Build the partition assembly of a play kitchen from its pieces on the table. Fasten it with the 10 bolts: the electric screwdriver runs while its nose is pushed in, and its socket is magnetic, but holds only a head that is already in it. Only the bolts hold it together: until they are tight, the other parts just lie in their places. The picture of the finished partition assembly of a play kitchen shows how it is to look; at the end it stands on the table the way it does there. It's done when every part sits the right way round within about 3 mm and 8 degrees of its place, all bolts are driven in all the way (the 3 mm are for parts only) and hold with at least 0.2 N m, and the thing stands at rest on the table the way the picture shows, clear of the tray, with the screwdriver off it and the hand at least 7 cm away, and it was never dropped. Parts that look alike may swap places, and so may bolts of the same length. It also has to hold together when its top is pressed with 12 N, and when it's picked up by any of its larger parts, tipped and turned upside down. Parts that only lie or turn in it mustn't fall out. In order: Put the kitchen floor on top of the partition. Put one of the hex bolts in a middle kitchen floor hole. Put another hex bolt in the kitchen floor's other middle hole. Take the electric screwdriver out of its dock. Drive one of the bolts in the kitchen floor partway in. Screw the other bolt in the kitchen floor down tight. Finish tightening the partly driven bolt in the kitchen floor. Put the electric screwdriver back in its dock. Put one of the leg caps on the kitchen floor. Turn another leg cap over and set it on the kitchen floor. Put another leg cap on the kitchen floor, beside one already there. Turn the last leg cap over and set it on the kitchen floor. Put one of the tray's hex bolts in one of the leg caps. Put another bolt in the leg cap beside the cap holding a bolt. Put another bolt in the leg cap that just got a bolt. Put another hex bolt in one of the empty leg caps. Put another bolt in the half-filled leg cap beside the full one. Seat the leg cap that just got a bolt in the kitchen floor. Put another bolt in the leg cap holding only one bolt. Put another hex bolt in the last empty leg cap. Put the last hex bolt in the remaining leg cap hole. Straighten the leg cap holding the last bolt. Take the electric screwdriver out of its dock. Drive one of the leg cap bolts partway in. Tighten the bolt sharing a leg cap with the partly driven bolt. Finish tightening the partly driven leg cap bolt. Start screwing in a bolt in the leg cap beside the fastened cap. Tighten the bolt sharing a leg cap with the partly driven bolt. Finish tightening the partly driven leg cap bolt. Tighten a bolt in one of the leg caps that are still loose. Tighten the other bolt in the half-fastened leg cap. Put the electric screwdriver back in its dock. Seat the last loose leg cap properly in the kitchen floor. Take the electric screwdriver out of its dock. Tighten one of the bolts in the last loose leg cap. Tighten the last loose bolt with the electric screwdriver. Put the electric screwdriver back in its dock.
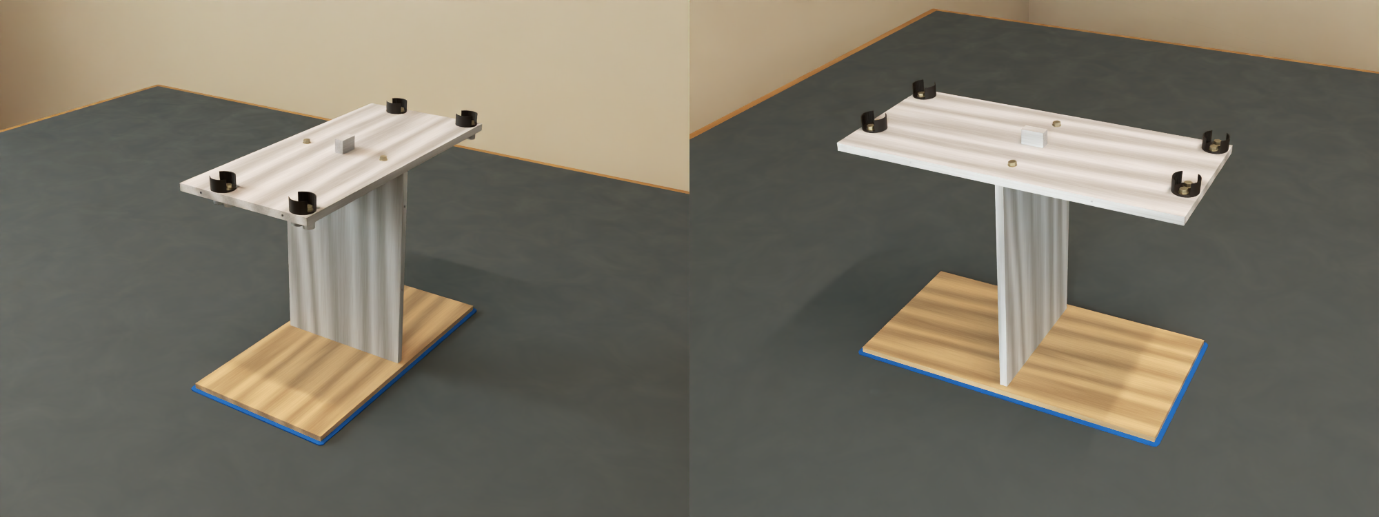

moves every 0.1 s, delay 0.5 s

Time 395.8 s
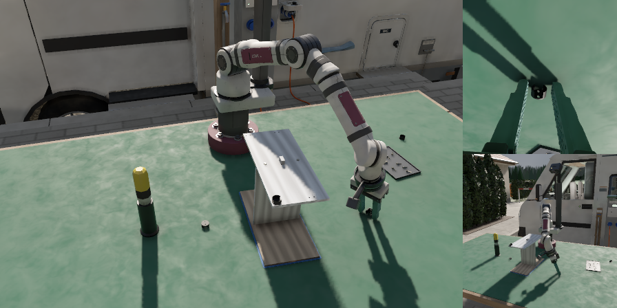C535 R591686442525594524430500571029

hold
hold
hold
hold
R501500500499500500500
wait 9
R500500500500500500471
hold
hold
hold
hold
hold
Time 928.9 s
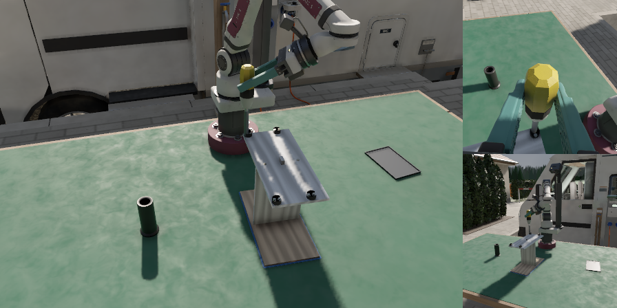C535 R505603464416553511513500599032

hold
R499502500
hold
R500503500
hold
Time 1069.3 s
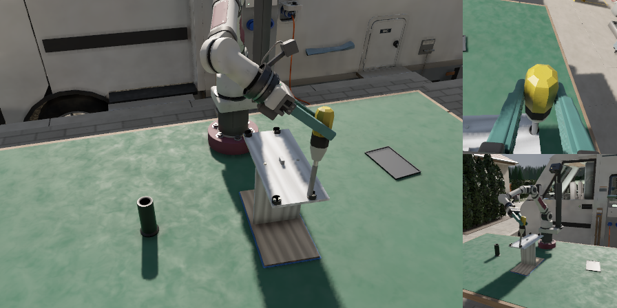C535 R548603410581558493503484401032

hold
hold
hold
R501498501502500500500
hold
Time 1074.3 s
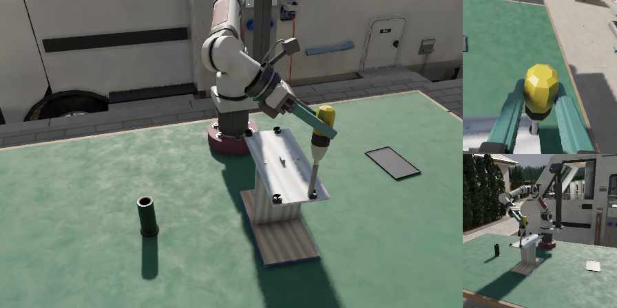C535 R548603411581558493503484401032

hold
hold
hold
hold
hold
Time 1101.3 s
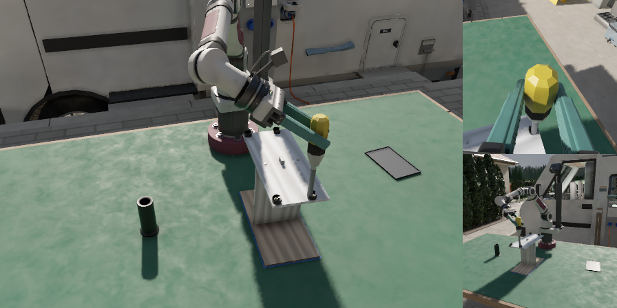C535 R545603404585551487485501401032

hold
hold
R500503500
hold
hold
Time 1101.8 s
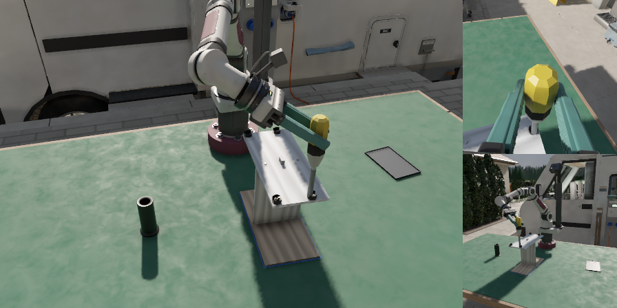C535 R545603404585551487485500401032

hold
hold
hold
hold
hold
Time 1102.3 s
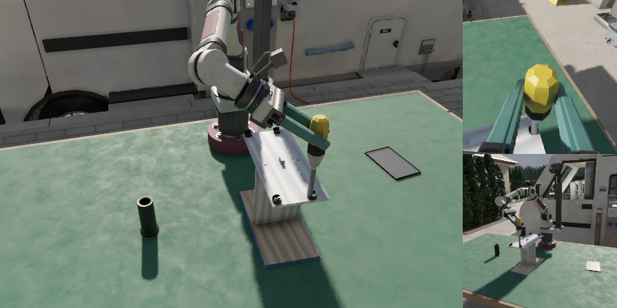C535 R545603404585551487485500401032

hold
hold
hold
hold
hold
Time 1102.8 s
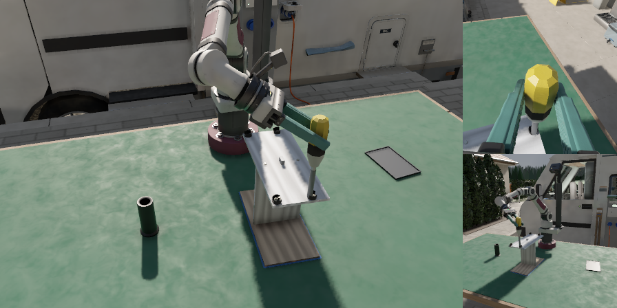C535 R545603404585551487484500401032

R499503500
R499504499
R500504500
hold
R500503500
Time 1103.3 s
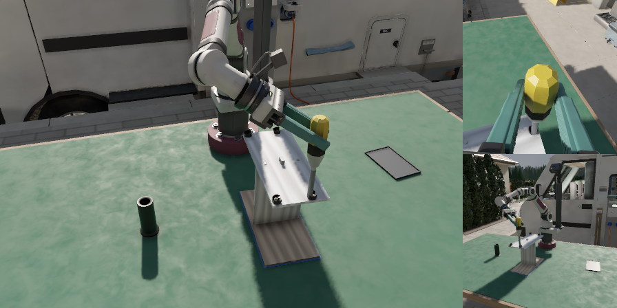C535 R545603404585551487484500401032

hold
hold
hold
hold
hold
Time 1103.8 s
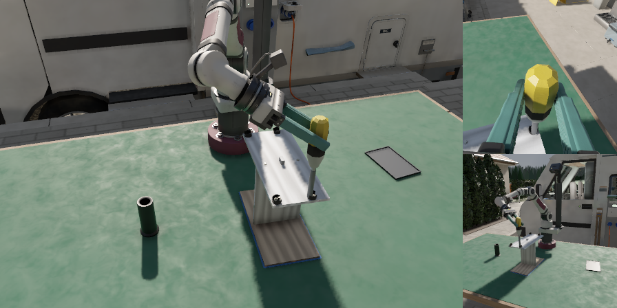C535 R545603404585551487485501401032

R500504500
hold
hold
hold
hold
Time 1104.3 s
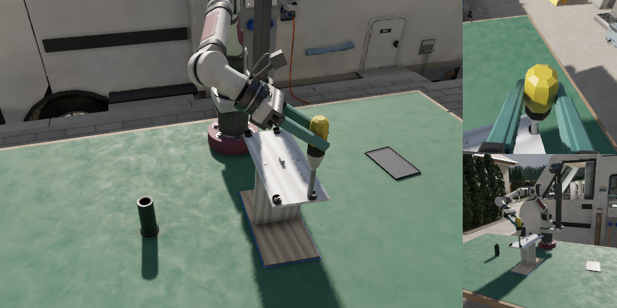C535 R545603404585551488485501401032

hold
hold
hold
hold
hold
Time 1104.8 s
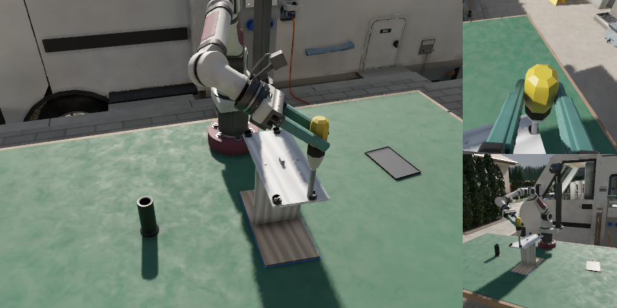C535 R545604404585551487484501401032

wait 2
R500502500501499500500
R499500501501497500500
R500499501501497501500
R500498501501498501500
R500496501
R499494501
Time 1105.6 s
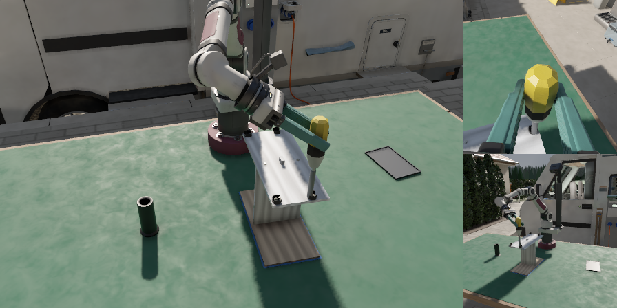C535 R545604404585551487484501401032

hold
R499498500
hold
hold
hold
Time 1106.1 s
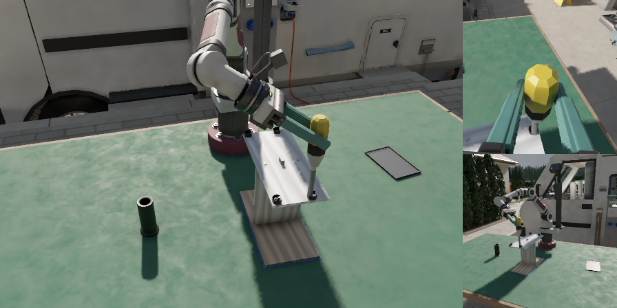C535 R545603404586551490488501401032

hold
hold
hold
hold
hold
hold
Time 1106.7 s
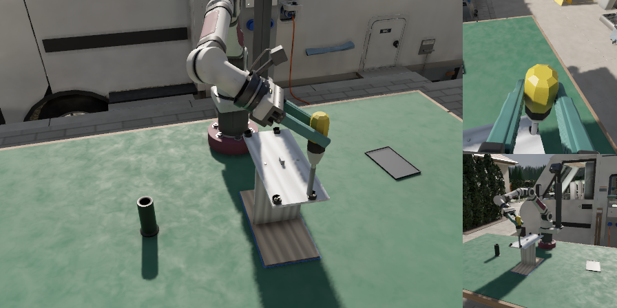C535 R545601404585551490488501401032

hold
hold
hold
hold
hold
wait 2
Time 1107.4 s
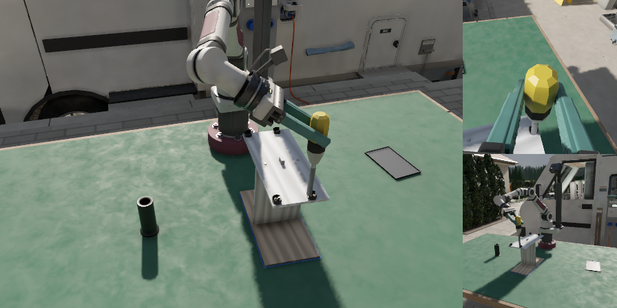C535 R545601404585551490488501401032

hold
hold
hold
hold
hold
hold
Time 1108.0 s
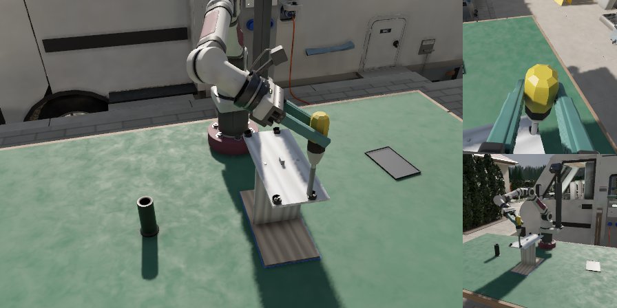C535 R545601404585551490488501401032

hold
hold
hold
hold
hold
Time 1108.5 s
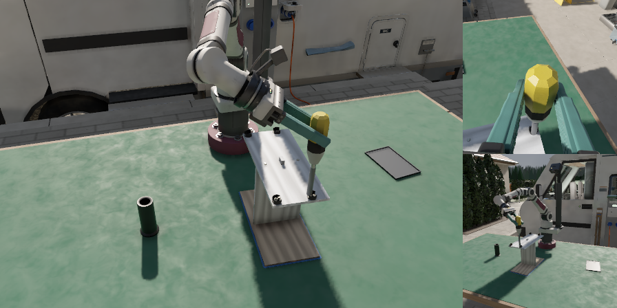C535 R545601404585551490488501401032

hold
hold
R500499500
R500498500
R500495500
R500491500
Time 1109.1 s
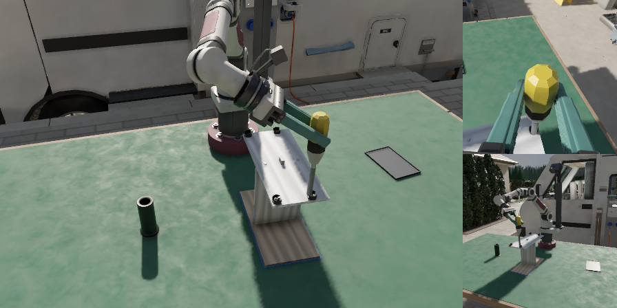C535 R545601404585551490488501401032

R499488499500503500500
R497486498500507500500
R494486497500513500500
R490487495500518500500
R485489493500522500500
R481492491500525500500
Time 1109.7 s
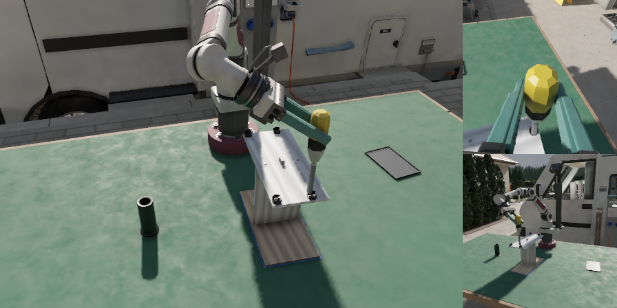C535 R545599404585551491488502401032

R479494490500526500500
R478496489500527501500
R479499489500526501500
R481503491500525501500
R485507493500522500500
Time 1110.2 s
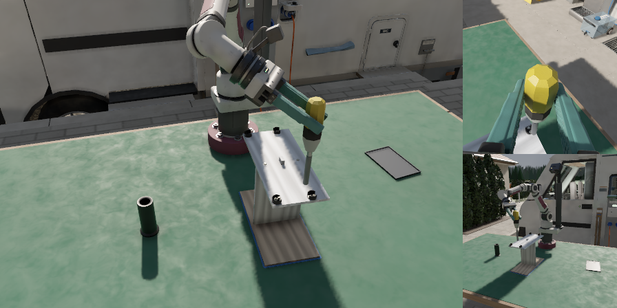C535 R540593401580551468462501407032

R489510494500518500500
R493512497500512500500
R497513500500507500500
R499512501
R499508502
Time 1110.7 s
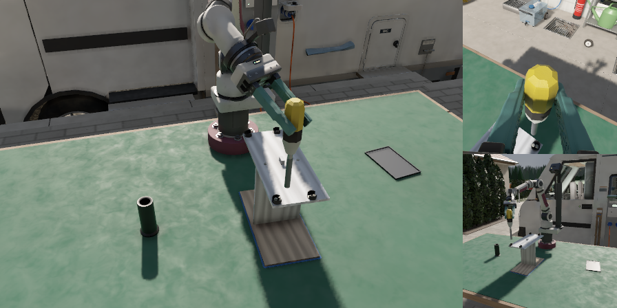C535 R529592396556551435424501435032

R499505502
hold
hold
hold
hold
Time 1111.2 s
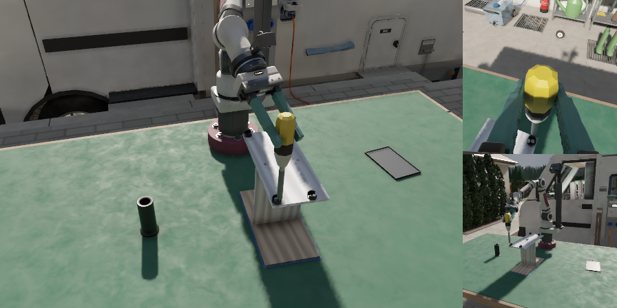C535 R526599394542551425412501452032

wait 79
R500499500
R500497499
R500494499
R498491500
R495488502500501500500
R489485506
R481482511
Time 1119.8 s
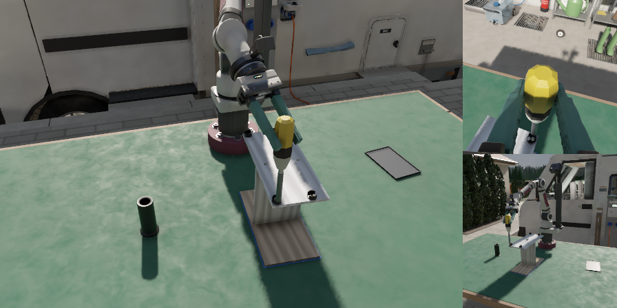C535 R525600395542551425412501452032

R472482514
R464484516500501501500
R458486518
R455489519500501500500
R453495519500502500500
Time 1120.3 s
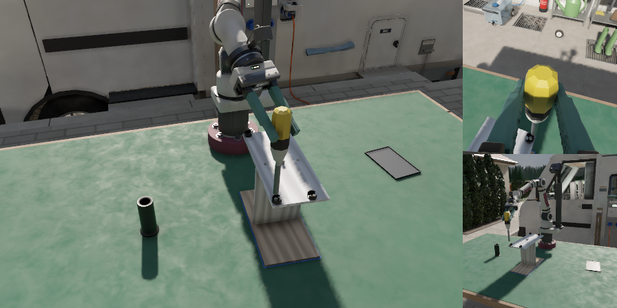C535 R522594396541551425412501453032

R452500519
R454505519500502500500
R456510519
R456515519
R455519518501502501500
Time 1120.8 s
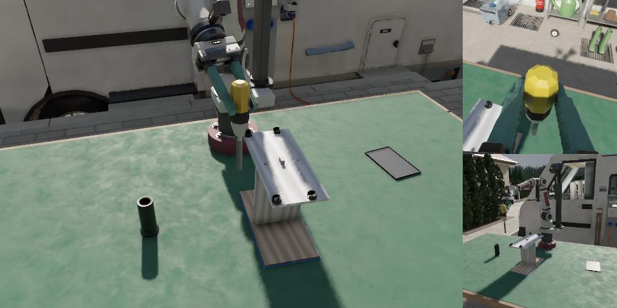C535 R503587405540551424411501454032

R456522515
R458525513500502500500
R460529510500502500500
R463533508500502500500
R469536507500502500500
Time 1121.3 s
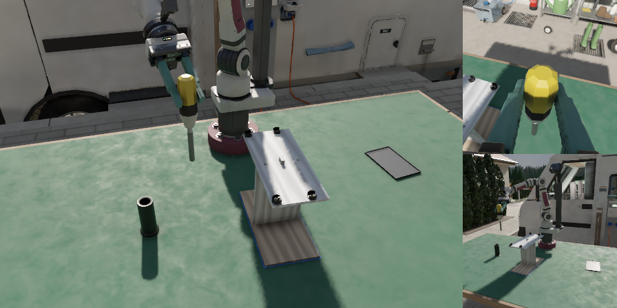C535 R478590415539551423410501456032

R477537505
R486538503501502501500
R493537502
R497535501
R499533500500500500500
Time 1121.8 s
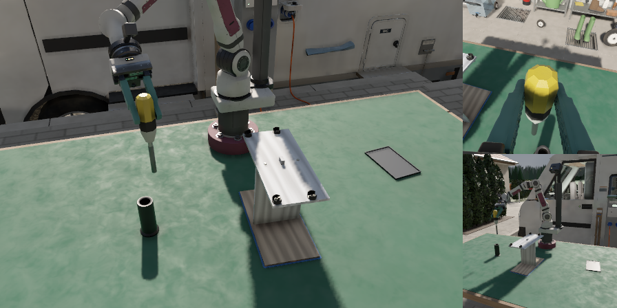C535 R456604422536551422409501458032

R500531500
R499529501
R499525501
R500521501
R501517501
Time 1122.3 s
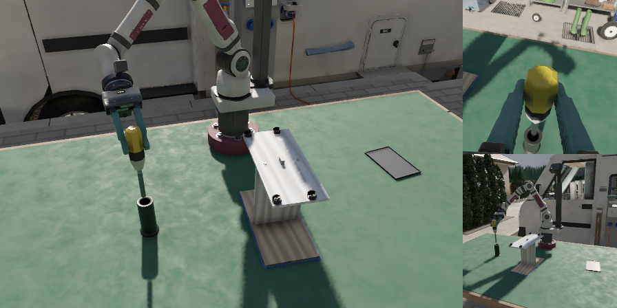C535 R449625423534551421408500460032

R500513500
R500509500
R500505500
hold
hold
